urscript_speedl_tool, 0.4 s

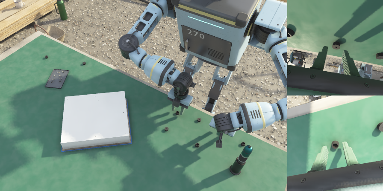R 174 1030 786, 0 100 0, 83 0 -55, 36. L 380 1028 669, 28 87 42, -84 0 55, 36. Base. Camera 1819, 0 76 65, 100 0 0

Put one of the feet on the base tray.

speedl(in_tool([0.001, 0.001, 0.035, 0.00, 0.00, 0.00]), a=5) # right
rq_move(171) # right
speedl(in_tool([0.011, 0.000, 0.018, 0.00, 0.00, 0.00]), a=5) # left
rq_move(255) # left
set_base([0.000, 0.000, 0.000])
